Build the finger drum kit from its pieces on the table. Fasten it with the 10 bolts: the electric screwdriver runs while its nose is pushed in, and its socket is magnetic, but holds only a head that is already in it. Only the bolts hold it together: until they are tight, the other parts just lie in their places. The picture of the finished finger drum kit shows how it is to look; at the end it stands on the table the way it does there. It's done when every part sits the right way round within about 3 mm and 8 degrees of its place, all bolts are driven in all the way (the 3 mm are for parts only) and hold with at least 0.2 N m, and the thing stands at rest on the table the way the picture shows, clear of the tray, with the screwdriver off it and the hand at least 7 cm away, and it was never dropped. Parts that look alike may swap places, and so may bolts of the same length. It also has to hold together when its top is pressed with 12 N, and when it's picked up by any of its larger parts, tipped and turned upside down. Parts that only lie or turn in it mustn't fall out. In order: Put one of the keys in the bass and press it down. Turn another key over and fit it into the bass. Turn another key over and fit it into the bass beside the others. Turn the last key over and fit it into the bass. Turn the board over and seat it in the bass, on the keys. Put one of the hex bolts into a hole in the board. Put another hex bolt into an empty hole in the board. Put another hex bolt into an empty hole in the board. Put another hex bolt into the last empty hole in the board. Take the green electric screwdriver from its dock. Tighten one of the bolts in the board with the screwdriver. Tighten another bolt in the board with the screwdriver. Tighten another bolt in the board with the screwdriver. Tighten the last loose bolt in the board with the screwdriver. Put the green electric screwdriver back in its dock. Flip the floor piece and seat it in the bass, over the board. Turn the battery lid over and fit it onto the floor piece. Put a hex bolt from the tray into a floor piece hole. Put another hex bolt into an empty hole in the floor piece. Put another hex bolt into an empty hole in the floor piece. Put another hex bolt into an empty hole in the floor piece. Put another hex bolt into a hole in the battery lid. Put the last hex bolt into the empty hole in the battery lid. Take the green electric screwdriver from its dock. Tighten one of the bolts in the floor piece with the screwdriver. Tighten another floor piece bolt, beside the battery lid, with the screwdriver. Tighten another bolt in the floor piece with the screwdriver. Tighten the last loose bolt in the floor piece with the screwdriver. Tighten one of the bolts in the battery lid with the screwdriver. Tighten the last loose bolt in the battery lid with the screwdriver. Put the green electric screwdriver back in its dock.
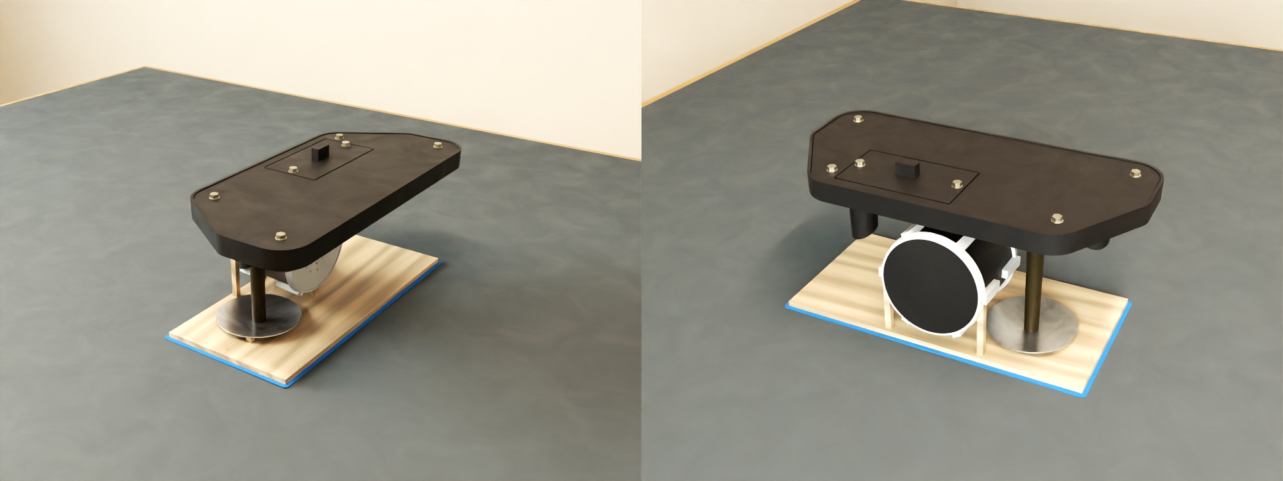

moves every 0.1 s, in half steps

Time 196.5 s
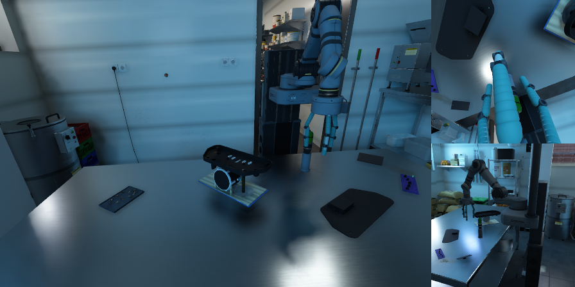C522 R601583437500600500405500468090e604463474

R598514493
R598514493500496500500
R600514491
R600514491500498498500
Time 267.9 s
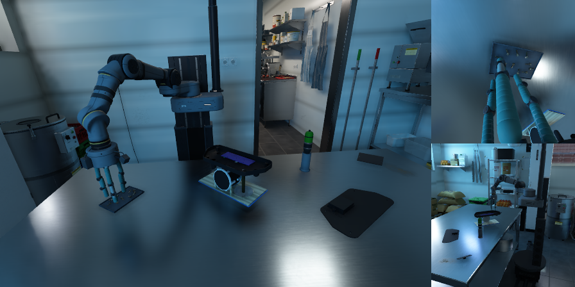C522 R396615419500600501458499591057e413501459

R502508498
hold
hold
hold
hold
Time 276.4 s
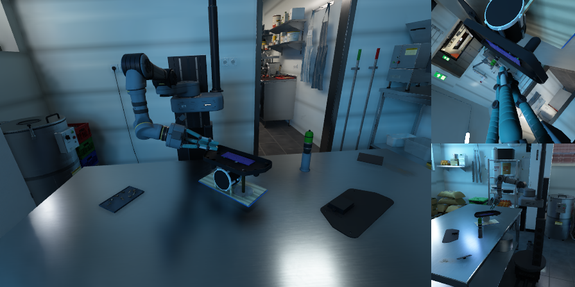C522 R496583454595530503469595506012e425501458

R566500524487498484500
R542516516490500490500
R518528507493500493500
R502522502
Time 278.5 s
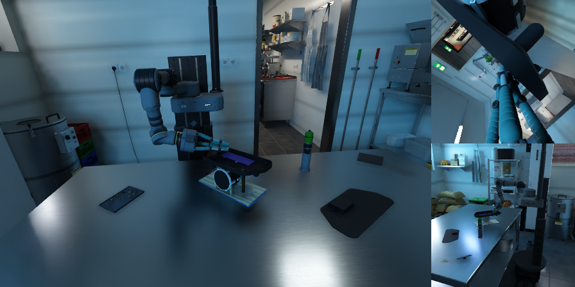C522 R506590466597524502476597500012e435514455

R500506502
R500502500
hold
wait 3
R500504500
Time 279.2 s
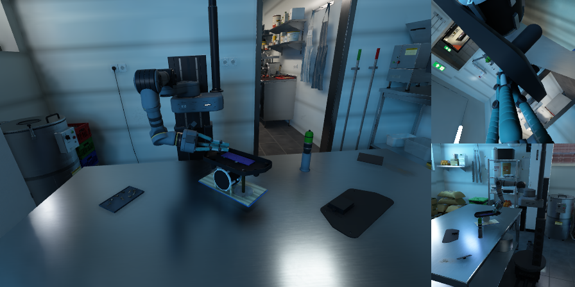C522 R506591466597524502476597500012e435515455

R500506500
R500506500
R500506500
R500506500
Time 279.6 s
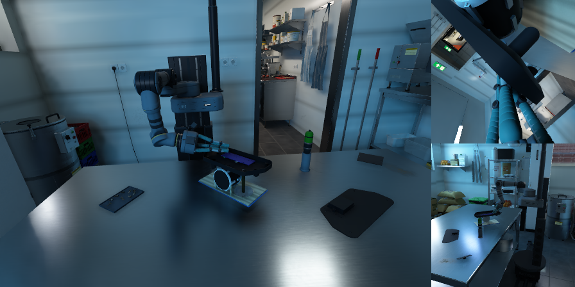C522 R506592466597523502477597500012e435516455

R500500500
hold
hold
hold
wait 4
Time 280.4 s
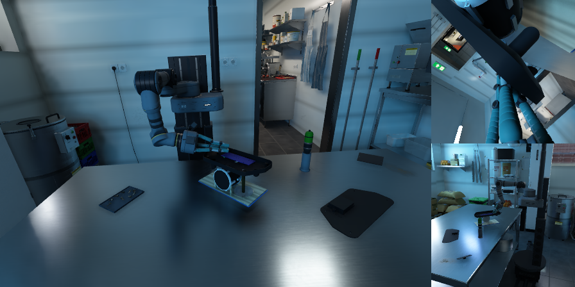C522 R506592466597524502476597500012e435516455

R502502498
R504504497
R504504499
R506502499
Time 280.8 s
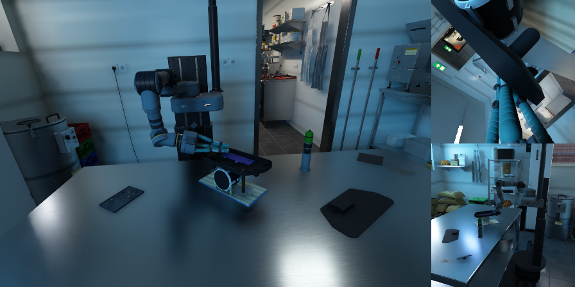C522 R507592466597524502476597500011e435517455

hold
R502500500
R498502498
R497502496500500500504
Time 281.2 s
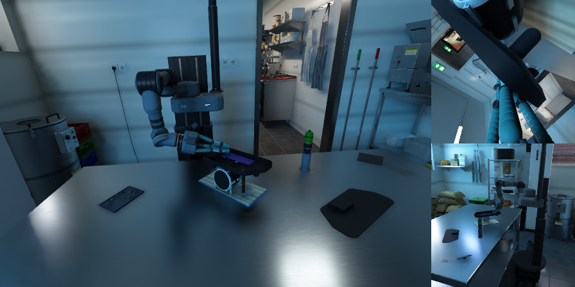C522 R507593466597524502476597500011e436517455

R495502497
hold
R496502501
R494502501
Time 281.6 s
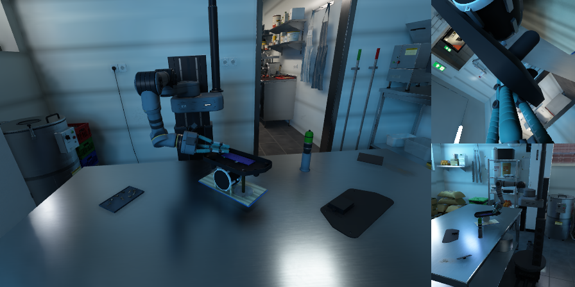C522 R507593465597524502476597500011e435517455

R494502501
R494500501500500502500
hold
R496502503
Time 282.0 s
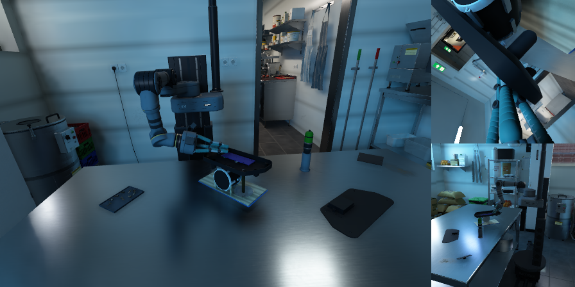C522 R506593466597524502476597500011e434516455

R500502502
R503502504
R505502503
R507500503
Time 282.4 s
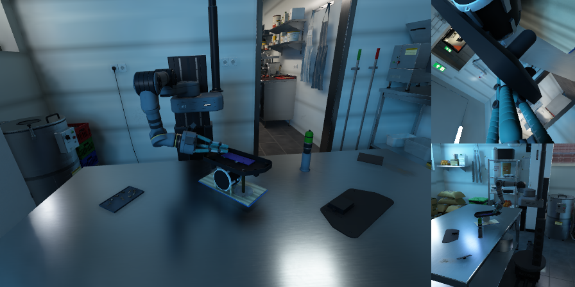C522 R506593466597524501476597500011e434517455

hold
R506502499
R502502498
hold
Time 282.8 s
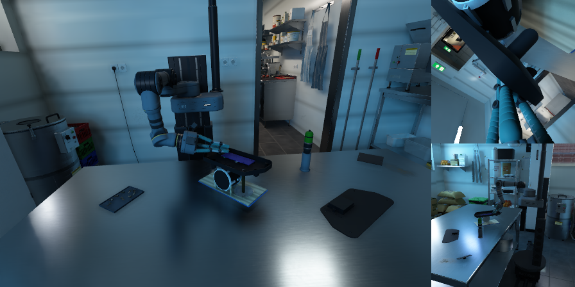C522 R507593466597524502476597500011e435517455

hold
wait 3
Re492504477
hold
hold
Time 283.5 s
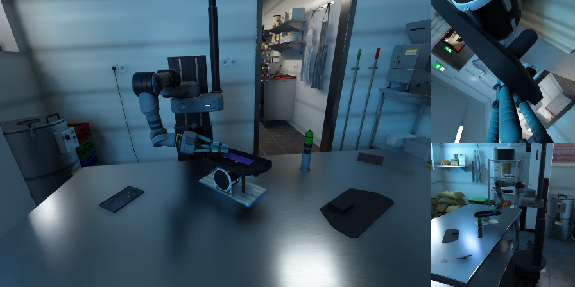C522 R506593466597524502476597500011e434517452

hold
hold
hold
hold
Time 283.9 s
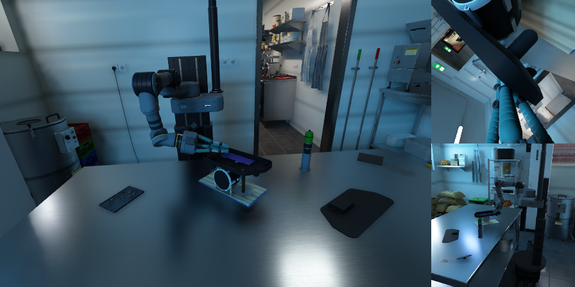C522 R506593466597524502476597500011e434517452

hold
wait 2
R500502500500500500514
R502502500500500500507
R502500500
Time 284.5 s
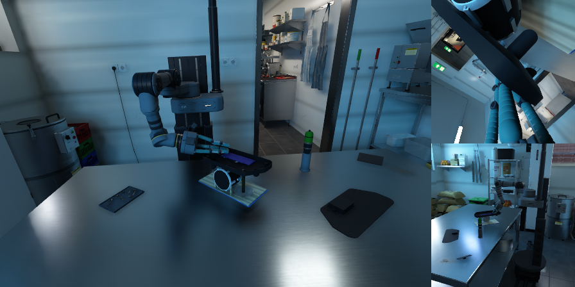C522 R506593466597524502476597500019e434518452

R502498500
R500496500
R498490498
R497480494
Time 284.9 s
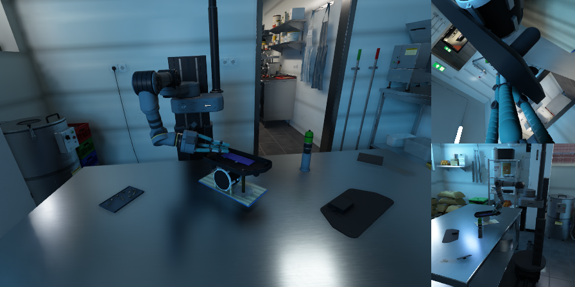C522 R506591466597524502476597500018e434516452

R495478483
R490482469
R487490466
R488494470
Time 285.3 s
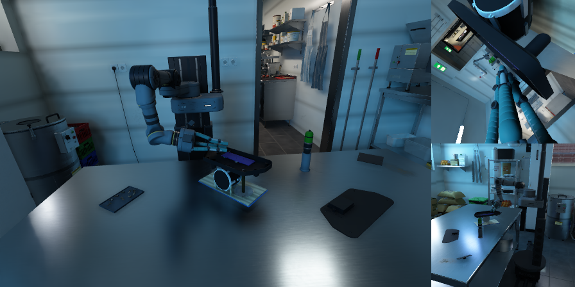C522 R504588459597524502476597500018e432511453

R494498481
hold
hold
R500500500
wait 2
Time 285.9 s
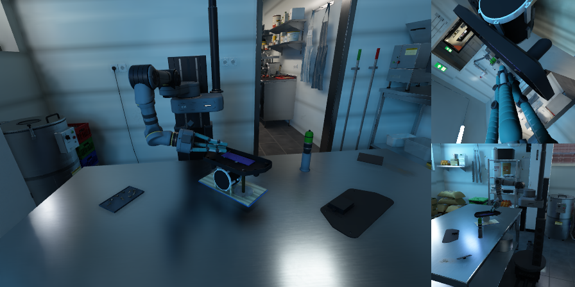C522 R504588458597524502476597500018e432511453

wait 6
R500500500500500500539
R500492500501494504500
R502482502502484508500
R505482503499470516500
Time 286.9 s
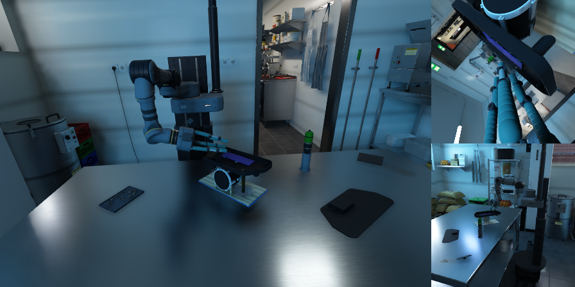C522 R504585458595528510472596498038e433507453

R505488505499458527500
R503494504497456537500
R502498502495458546500
R502498502491464551500
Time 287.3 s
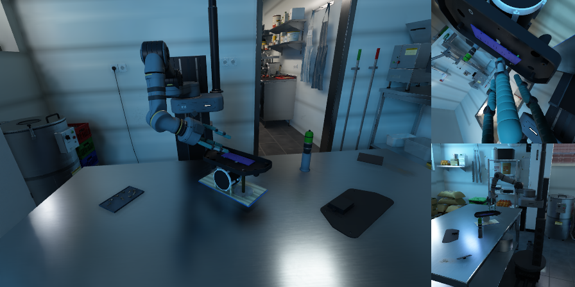C522 R504584459575555537448583483057e445492456

R502500500488470553500
R502500498484476556500
R502498498480482557500
R504496497477490558500
